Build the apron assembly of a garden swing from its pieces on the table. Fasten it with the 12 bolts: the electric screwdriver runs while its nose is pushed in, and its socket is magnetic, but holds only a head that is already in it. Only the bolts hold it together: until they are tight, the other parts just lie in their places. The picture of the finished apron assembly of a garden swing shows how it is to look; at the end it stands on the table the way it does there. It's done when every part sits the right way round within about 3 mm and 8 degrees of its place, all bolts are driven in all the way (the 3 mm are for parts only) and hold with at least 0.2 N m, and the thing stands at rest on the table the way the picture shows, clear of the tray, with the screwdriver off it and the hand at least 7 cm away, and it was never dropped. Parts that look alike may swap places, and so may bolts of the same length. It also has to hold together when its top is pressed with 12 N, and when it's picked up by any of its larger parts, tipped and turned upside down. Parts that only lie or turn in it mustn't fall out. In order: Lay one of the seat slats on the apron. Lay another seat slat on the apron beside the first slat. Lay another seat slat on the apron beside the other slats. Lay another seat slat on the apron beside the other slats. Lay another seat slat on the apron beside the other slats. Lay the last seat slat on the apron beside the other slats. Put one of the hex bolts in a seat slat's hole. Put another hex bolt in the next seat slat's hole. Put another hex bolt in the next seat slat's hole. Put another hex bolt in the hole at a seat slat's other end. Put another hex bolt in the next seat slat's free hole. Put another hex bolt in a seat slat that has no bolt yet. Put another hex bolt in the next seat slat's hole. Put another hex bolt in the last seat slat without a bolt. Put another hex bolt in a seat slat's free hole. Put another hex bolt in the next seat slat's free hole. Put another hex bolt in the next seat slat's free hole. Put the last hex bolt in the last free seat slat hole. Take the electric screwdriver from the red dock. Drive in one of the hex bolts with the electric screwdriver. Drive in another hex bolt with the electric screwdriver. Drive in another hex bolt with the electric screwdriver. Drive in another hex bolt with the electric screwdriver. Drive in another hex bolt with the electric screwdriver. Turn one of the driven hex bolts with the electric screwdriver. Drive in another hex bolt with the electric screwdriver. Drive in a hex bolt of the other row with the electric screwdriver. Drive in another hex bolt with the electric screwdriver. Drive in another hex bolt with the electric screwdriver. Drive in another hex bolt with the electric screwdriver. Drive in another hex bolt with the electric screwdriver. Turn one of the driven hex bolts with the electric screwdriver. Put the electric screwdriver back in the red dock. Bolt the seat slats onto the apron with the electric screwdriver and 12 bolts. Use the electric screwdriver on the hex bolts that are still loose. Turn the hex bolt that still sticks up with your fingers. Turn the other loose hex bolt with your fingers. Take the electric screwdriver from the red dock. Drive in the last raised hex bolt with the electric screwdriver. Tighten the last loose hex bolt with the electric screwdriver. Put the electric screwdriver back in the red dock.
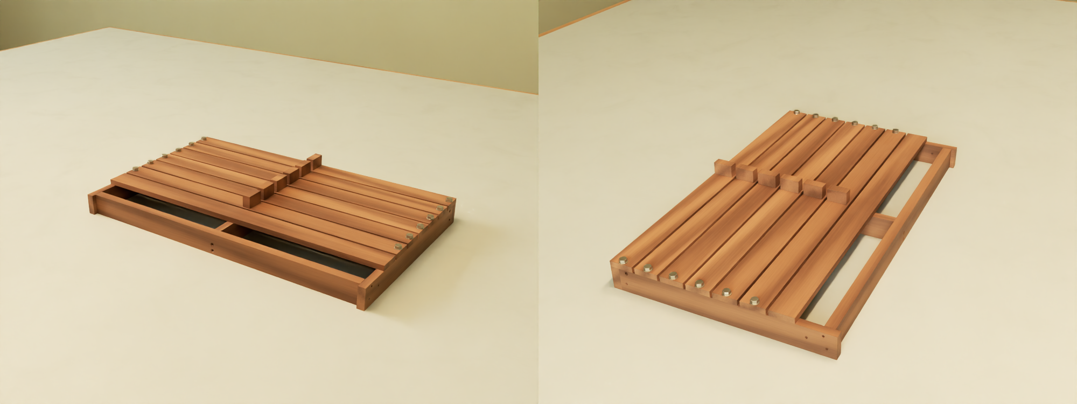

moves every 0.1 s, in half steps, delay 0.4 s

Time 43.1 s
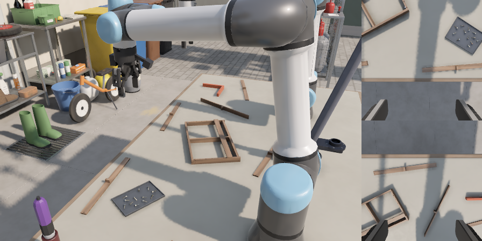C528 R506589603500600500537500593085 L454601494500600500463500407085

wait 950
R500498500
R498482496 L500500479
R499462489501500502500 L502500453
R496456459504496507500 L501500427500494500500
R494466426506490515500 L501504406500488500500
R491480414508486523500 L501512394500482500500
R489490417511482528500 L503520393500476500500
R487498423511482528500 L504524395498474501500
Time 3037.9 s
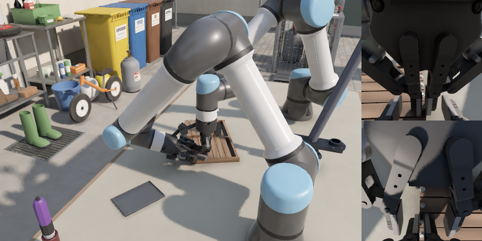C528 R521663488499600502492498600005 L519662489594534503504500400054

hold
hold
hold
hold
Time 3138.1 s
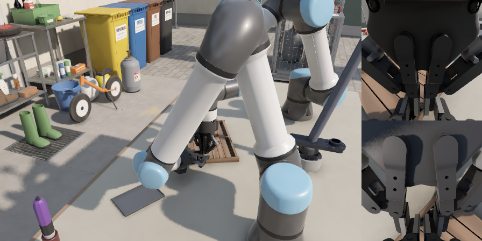C528 R520663488498600500431499572005 L519662487567534566570500429030

hold
hold
hold
R506542503
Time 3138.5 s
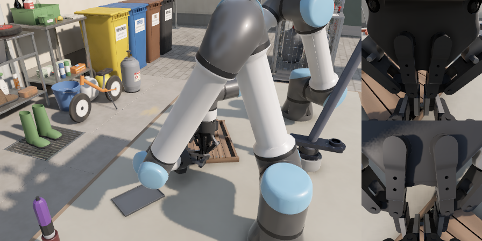C528 R520663488499600500431499572005 L519662487567534566570500429030

hold
hold
hold
hold
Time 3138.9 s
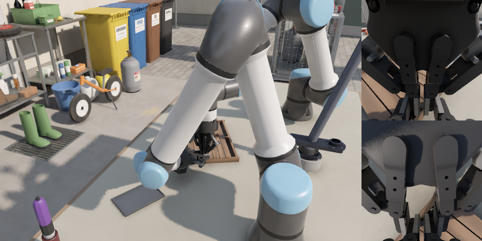C528 R520663488499600500431499572005 L519662487567534566570500429030

hold
hold
hold
hold
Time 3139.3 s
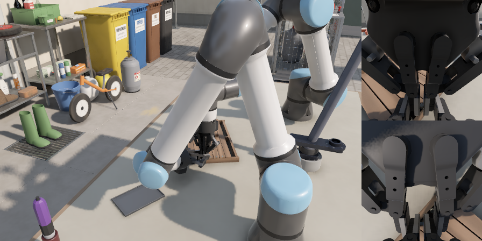C528 R520663488499600500431499572005 L519662487567534566570500429030

hold
hold
hold
hold
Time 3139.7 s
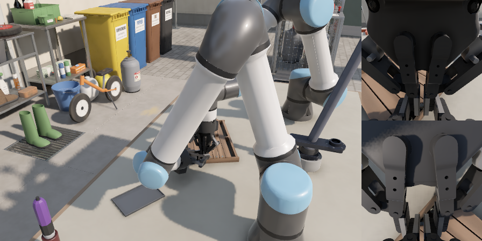C528 R520663488499600500431499572005 L519662487567534566570500429030

hold
hold
hold
hold
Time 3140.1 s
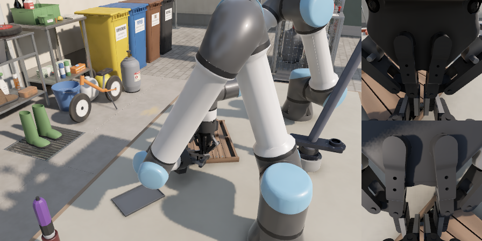C528 R520663488499600500431499572005 L519662487567534566570500429030

hold
hold
hold
hold
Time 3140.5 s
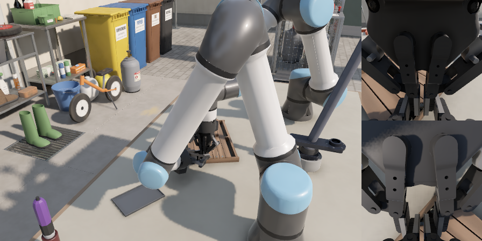C528 R520663488499600500431499572005 L519662487567534566570500429030

hold
hold
hold
hold
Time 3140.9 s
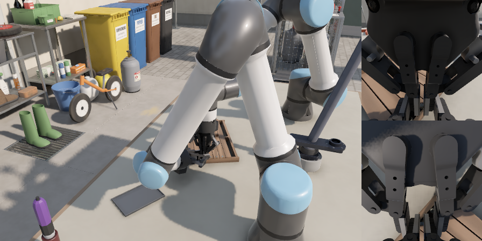C528 R520663488499600500431499572005 L519662487567534566570500429030

hold
hold
hold
hold
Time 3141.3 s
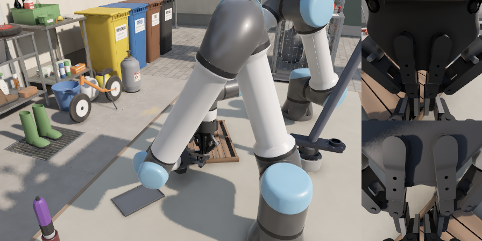C528 R520663488499600500431499572005 L519662487567534566570500429030

hold
hold
hold
hold
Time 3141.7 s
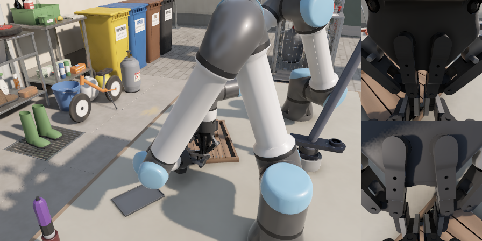C528 R520663488499600500431499572005 L519662487567534566570500429030

hold
hold
hold
hold
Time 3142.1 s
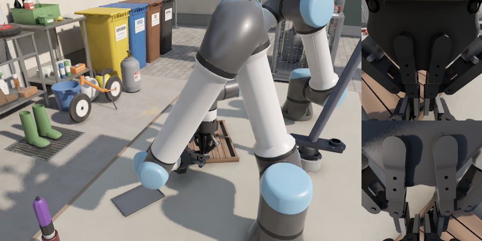C528 R520663488499600500431499572005 L519662487567534566570500429030

hold
hold
hold
hold
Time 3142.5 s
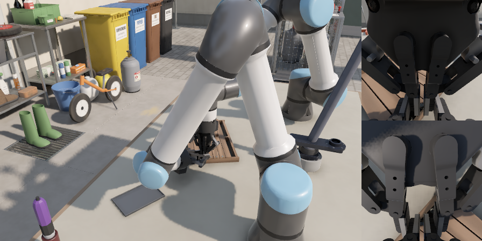C528 R520663488499600500431499572005 L519662487567534566570500429030

hold
hold
hold
hold
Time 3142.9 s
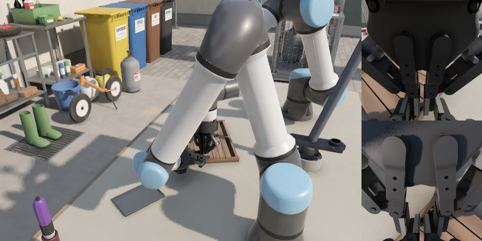C528 R520663488499600500431499572005 L519662487567534566570500429030

hold
hold
hold
hold
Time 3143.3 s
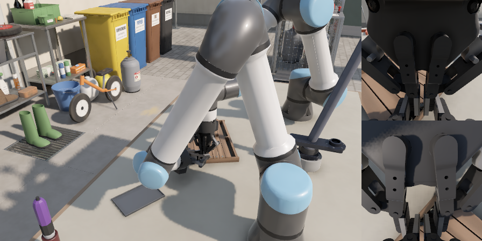C528 R520663488499600500431499572005 L519662487567534566570500429030

hold
hold
hold
hold
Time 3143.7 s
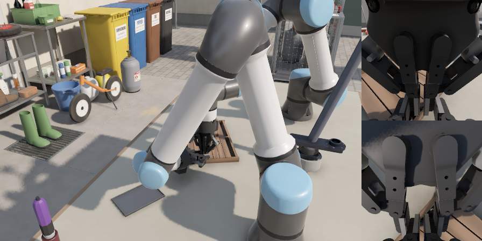C528 R520663488499600500431499572005 L519662487567534566570500429030

hold
hold
hold
hold
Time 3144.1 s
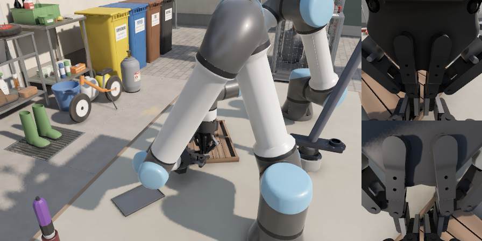C528 R520663488499600500431499572005 L519662487567534566570500429030

hold
hold
hold
hold
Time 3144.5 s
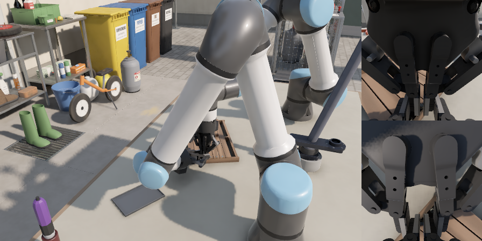C528 R520663488498600500431499572005 L519662487567534566570500429030

hold
hold
hold
hold
